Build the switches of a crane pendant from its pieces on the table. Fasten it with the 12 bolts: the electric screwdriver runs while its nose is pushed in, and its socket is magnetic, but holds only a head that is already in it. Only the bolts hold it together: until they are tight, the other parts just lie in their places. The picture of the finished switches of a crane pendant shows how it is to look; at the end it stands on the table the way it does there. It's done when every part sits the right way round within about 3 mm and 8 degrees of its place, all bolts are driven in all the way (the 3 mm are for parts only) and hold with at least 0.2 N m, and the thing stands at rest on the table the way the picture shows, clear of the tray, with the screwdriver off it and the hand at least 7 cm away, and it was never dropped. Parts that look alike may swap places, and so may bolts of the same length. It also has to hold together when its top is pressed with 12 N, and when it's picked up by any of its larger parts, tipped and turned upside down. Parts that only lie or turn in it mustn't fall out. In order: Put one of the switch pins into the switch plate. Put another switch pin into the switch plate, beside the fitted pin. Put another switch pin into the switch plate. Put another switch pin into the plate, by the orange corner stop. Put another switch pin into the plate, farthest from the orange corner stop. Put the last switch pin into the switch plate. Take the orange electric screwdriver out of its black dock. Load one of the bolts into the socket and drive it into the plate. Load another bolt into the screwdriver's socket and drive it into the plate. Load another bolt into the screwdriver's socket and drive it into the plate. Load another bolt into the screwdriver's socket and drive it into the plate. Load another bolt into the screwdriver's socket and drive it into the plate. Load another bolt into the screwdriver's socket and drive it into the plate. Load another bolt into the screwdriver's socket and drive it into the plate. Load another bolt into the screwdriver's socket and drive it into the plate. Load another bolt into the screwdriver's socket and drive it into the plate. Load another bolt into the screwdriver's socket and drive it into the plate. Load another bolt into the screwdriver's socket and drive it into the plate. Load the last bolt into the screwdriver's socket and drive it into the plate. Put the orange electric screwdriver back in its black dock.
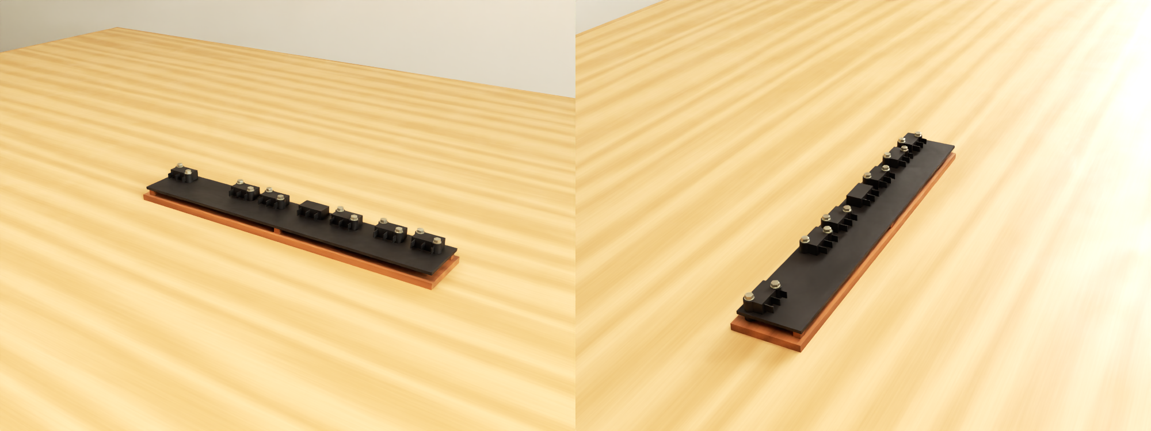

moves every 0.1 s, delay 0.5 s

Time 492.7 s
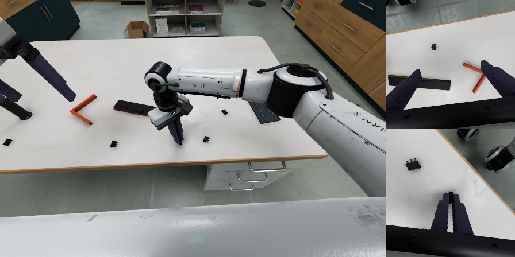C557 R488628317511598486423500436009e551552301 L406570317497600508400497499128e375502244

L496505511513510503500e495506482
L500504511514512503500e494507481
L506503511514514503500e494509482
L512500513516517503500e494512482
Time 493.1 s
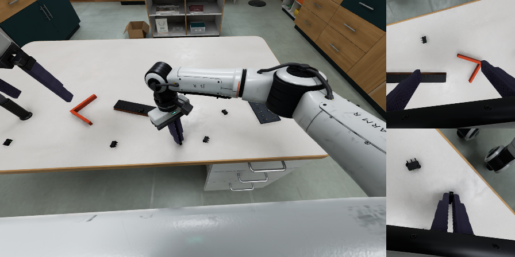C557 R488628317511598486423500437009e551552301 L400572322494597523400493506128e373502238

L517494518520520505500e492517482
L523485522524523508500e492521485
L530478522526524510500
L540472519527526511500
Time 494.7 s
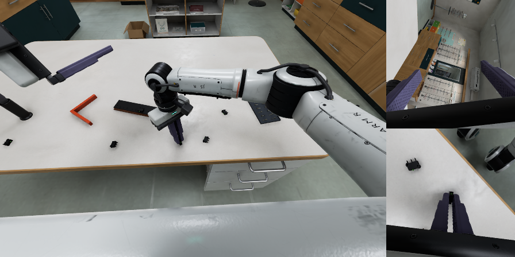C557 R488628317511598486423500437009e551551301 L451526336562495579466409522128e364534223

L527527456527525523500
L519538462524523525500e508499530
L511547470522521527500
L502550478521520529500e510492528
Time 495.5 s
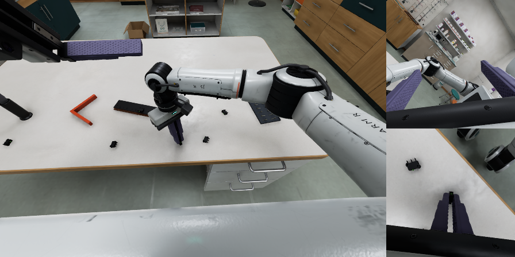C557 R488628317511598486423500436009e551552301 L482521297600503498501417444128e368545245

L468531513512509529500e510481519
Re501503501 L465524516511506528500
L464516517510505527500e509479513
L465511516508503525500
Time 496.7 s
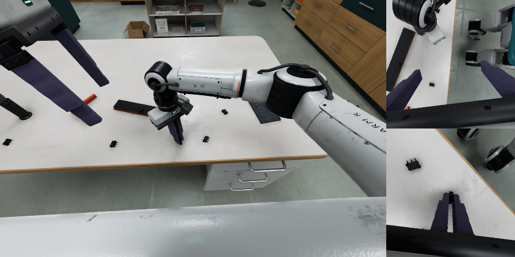C556 R487626321511598487423500436009e550550306 L449558308522597493528487405128e380525273

L498500501
hold
hold
hold
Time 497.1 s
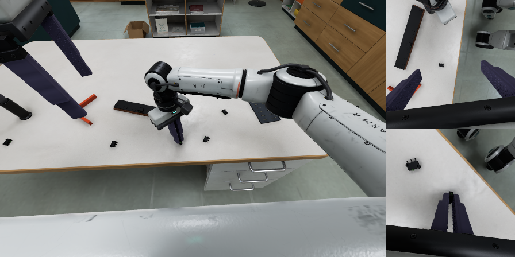C557 R488628317511598486423500437009e552552301 L442557308503600499530498404128e383522271

hold
hold
hold
R500499500 L501500500500500500460
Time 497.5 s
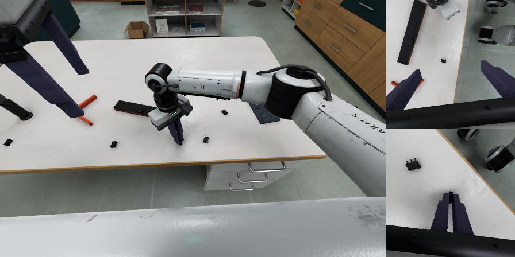C557 R488629317511598486423500437009e551552301 L440557309500600500530500404128e384522271

R500497500 L504501500500500499460
R500493500 L510504500500500498460e501495499
R500486500 L522511500500500496460e502491499
R500481499500503501500 L534516500500500493460e505492503
R501482499500510502500 L543519501501500491460
R502486500499519504500 L547521502501500491468
R503490498497530506500 L547523502500500490500
R504491497495539507500 L547523502500500490500
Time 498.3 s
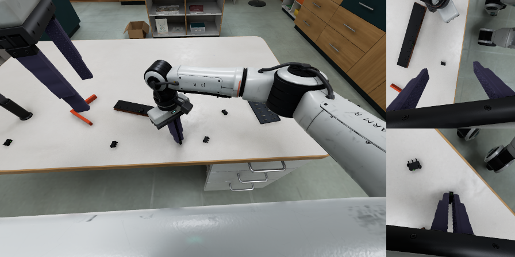C557 R488626317511598487423500436009e552552301 L444558309502600500530499404088e384521271

R504492496493544507500 L547523501501500490500
R504491496491545507500 L547523501501500490500
R504491497488544506500 L543523501501500491500
R503491498485544506500 L537523501501500492500
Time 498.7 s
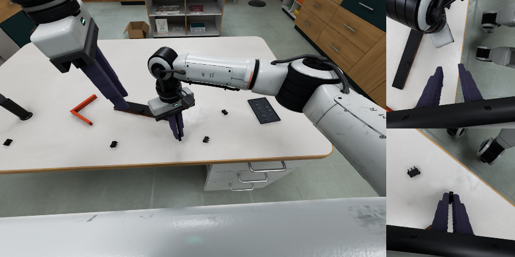C557 R489618317503599485411496455009e556549302 L463567309514599500529496404033e388520276

R504491497482543505500 L526523501
R505490497480542504500 L517522501500500497500
R505490497478541504500 L511520501
R505490497476540504500 L506517500
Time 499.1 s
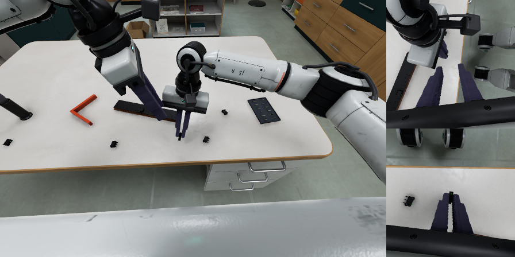C557 R491614315480596479403484520009e572552301 L483577309528596500528492404033e395527282

R505490497474538503500 L504511500
R504490497471536503500 L502506500
R504489498469534503500
R505488498467533502500
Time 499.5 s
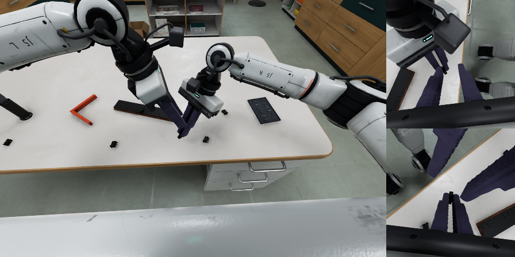C557 R492611314460588474432490573009e585557297 L493586310534594501528491404033e400533287

R506488497466531502500
R506488498464529502500 L500500500
R506488498462526502500
R506488499461524502500
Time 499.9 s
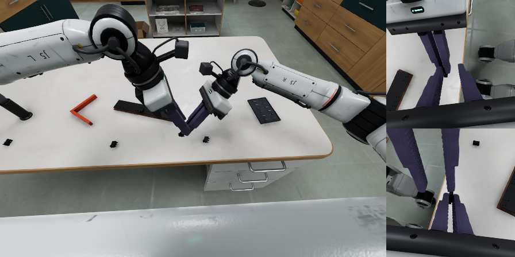C557 R495606313437572471490529595009e597562290 L495592310534594501528491404033e401536287

R506489499463521502500
R505491498467516502500
R503494499478510501500
R502496500489505500500
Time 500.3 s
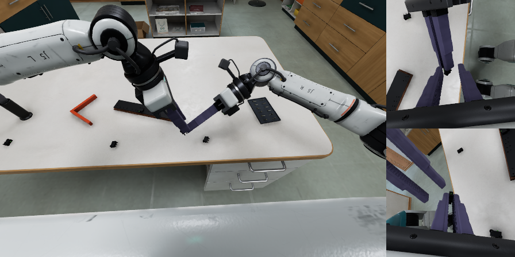C557 R497600312421554470527574562009e606565283 L495592310534594501528491404033e401536287

R500498499496501500500
R500500499
R500500500500500500500
hold
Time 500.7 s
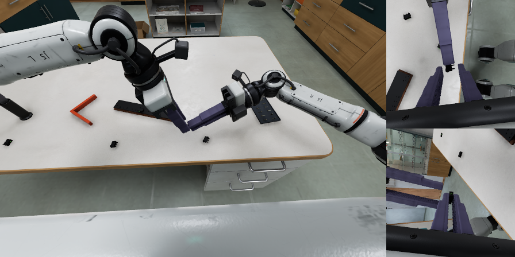C557 R500596311411535471534594508009e611568277 L495592310534594501528491404033e401536287

R500500500
hold
hold
hold
hold
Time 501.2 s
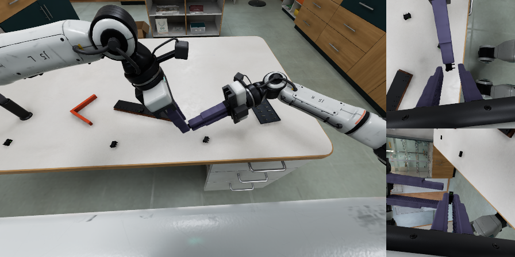C557 R500595311410533471535594501009e612568276 L495592310534594501528491404033e401536287

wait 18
L500501500
L501504500
L502507501501500500500
L503508501501500499500
L503508500
L503507500501500499500
L502505500
L501503500
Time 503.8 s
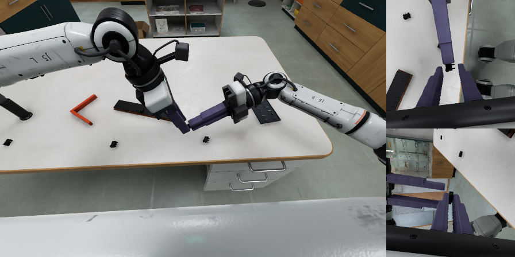C557 R500595311410533471535594501009e612568276 L496593310534594501528491404033e401537287

hold
hold
L500500500500500500467
hold
